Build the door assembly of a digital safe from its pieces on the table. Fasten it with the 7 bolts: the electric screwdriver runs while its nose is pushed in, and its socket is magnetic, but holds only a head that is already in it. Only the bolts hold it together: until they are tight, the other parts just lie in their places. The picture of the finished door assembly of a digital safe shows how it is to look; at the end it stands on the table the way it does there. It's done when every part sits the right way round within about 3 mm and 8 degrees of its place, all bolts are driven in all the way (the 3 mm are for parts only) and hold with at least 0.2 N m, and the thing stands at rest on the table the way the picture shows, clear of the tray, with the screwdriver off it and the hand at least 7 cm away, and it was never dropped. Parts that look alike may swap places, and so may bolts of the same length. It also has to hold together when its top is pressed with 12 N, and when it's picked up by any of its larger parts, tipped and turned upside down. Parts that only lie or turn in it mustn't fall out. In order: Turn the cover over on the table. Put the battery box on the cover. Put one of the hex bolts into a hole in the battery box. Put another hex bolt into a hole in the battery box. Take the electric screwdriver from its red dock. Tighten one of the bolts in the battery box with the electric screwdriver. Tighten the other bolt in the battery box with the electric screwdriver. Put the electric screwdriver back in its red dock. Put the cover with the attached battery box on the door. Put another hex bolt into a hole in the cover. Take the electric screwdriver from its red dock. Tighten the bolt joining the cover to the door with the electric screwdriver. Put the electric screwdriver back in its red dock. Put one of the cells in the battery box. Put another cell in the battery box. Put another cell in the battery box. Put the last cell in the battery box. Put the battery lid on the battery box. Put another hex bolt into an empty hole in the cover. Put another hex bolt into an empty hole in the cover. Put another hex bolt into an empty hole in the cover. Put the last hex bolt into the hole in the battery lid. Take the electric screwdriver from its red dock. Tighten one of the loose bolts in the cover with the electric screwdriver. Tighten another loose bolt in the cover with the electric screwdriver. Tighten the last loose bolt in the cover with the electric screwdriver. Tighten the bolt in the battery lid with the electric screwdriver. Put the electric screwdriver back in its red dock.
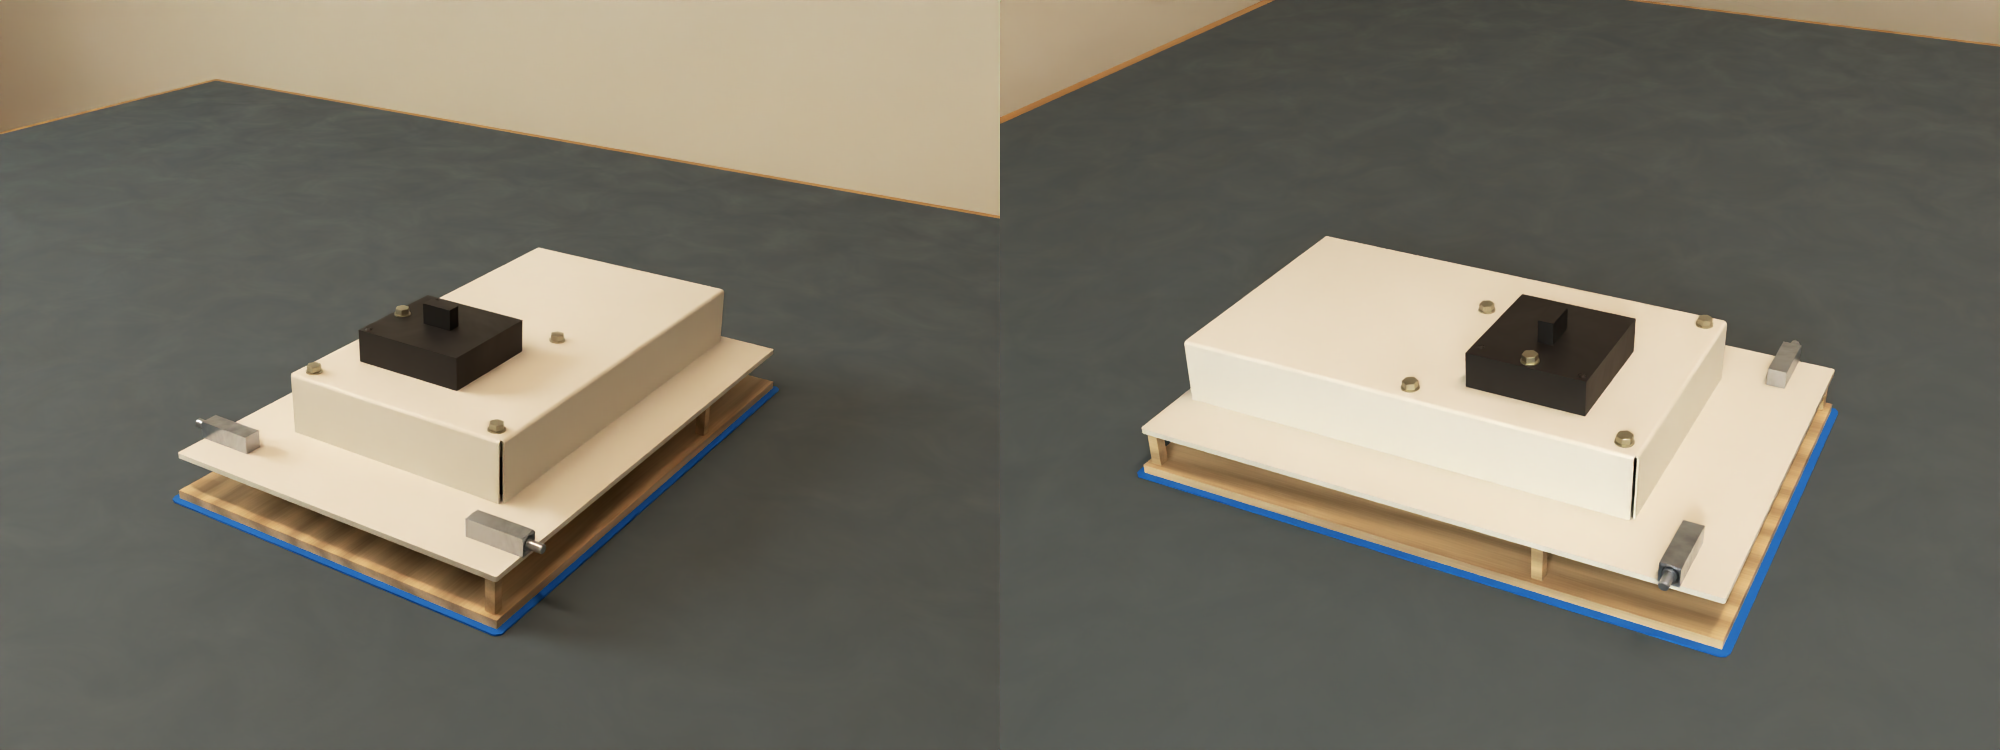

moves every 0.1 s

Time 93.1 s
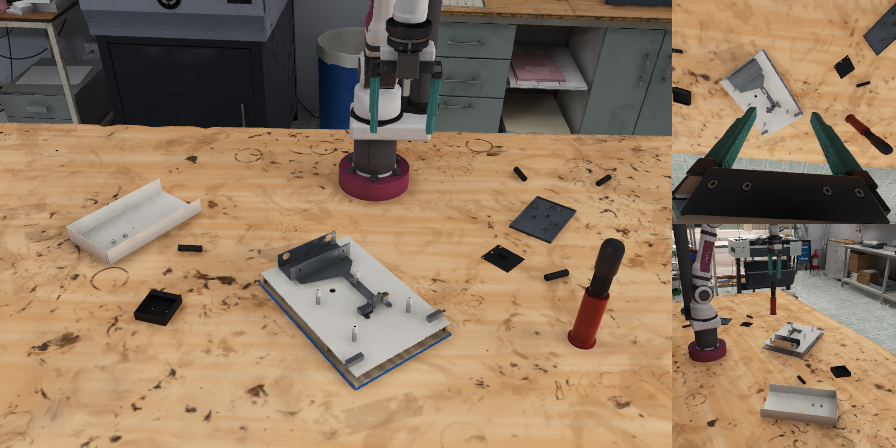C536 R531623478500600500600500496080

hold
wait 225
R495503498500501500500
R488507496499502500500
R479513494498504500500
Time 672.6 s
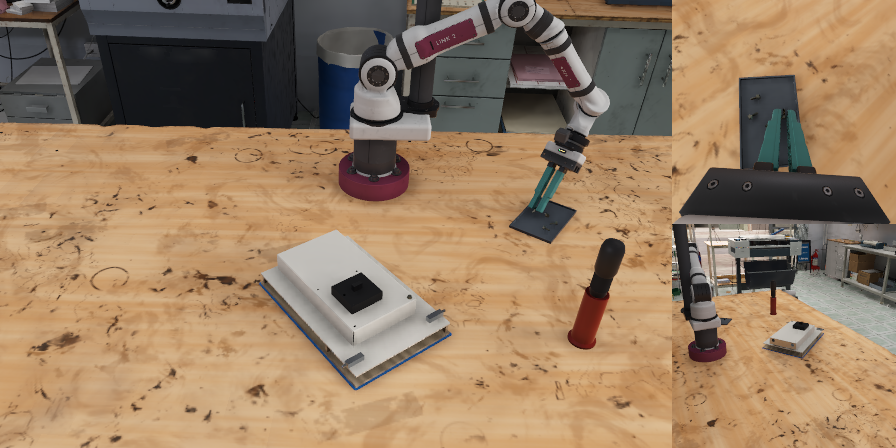C536 R616701532458582461432501574008

R499507499
R500506500
R500504500
R500502500500500500514
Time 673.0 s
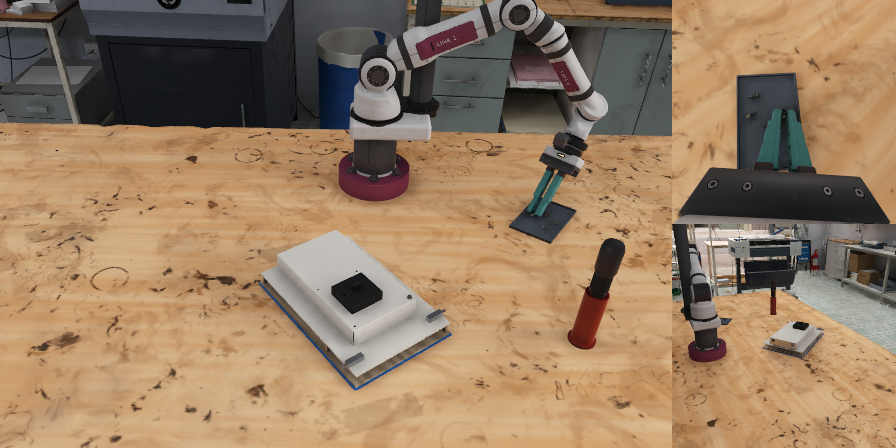C536 R616703532458582461432501574008

R500501500500500500506
hold
hold
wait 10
R500498500
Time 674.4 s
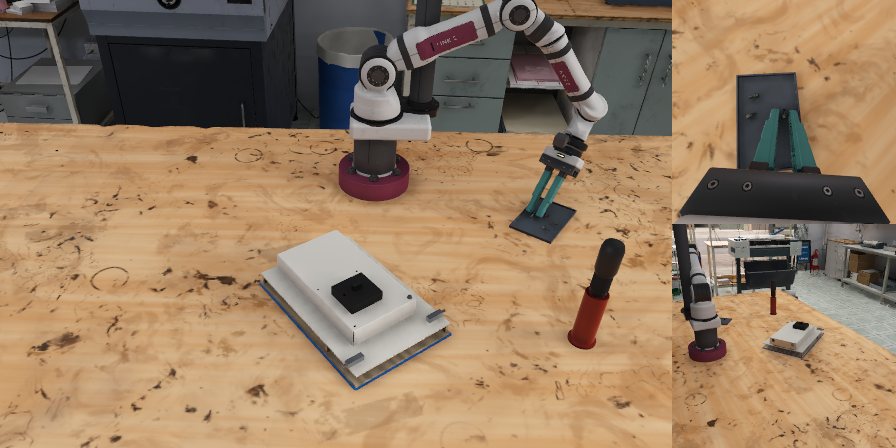C536 R616703532458582461432501574014

R500492500
R500488500498500502500
R500490501494500506500
R501495501491500510505
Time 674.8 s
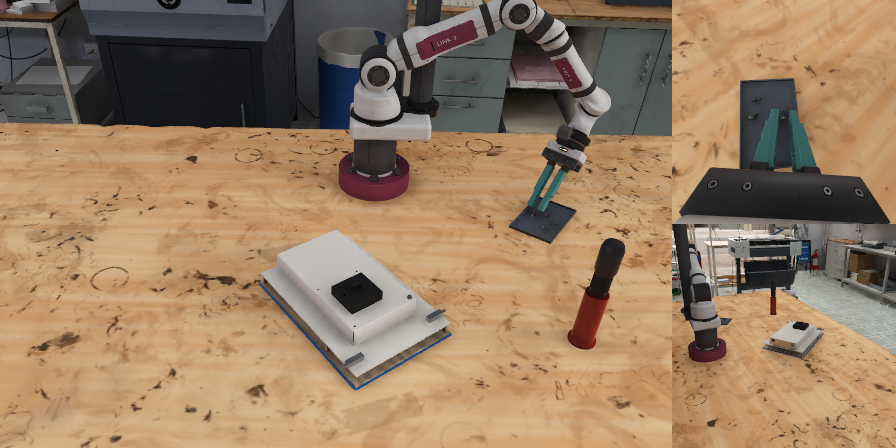C536 R616699532454577457432501574014

R501498500489500512500
R501498500488500513500
R501498501488500513500
R501497502488500512500
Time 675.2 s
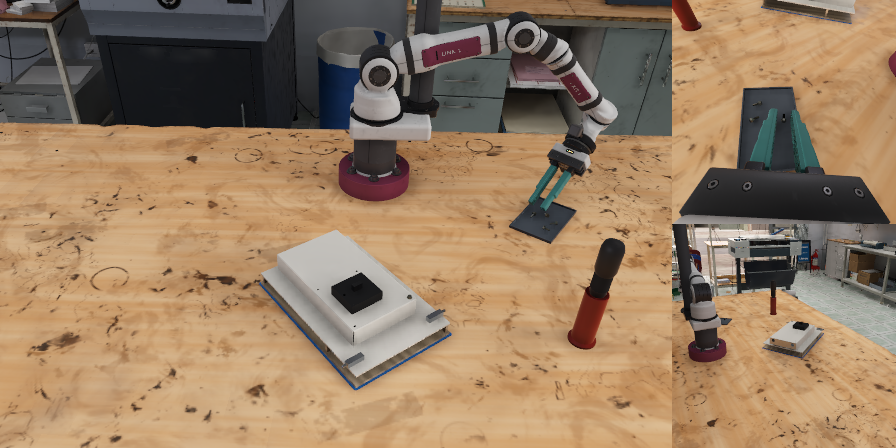C536 R616698532441559445432500574019

R500497501489500512500
R500498501490499511500
R500499501492499508500
R500499501495500505500
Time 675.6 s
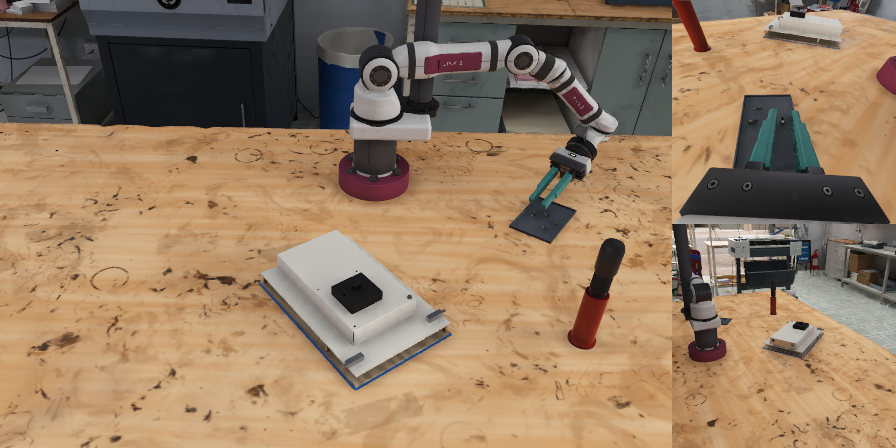C536 R616698533434543438432501573019

R501499500497500503500
R500500500
hold
hold
hold
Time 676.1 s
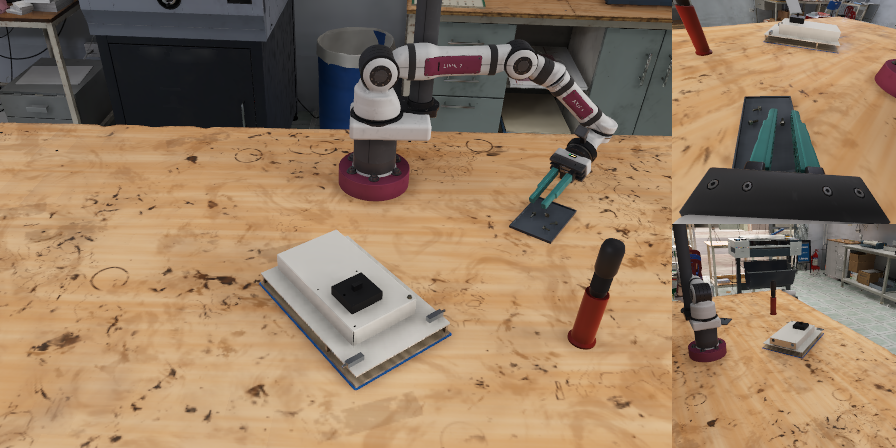C536 R616697533433541438432501573019

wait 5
R500502499500500500495
R498505498
R497508497
R497508498500499500505
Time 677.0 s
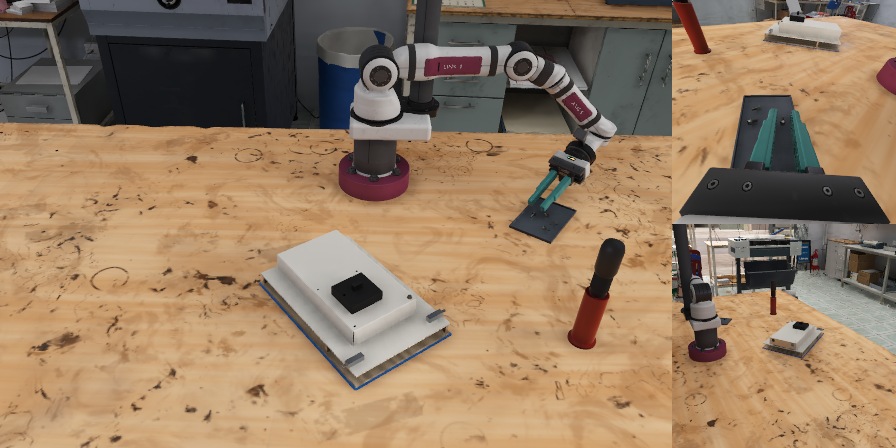C536 R616699532433541438432501573019

R498508498
R499507499
R500507499
R500505500
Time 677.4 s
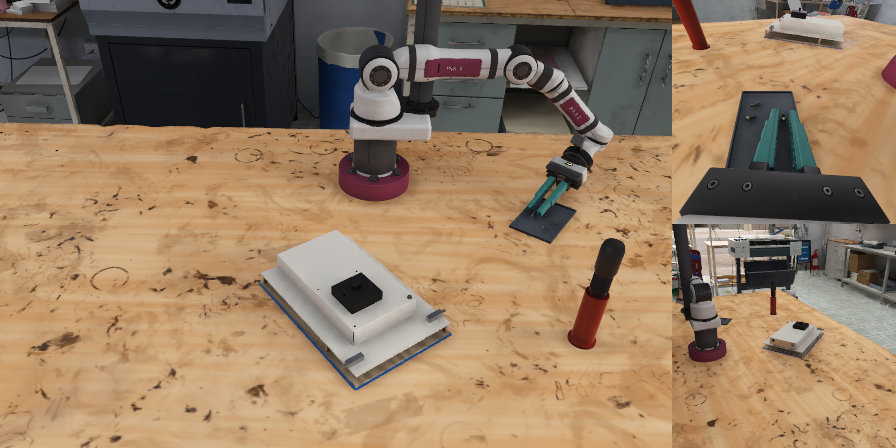C536 R615702531434540437431501573014

R500504500
hold
hold
R500502500
R500502500501500500494
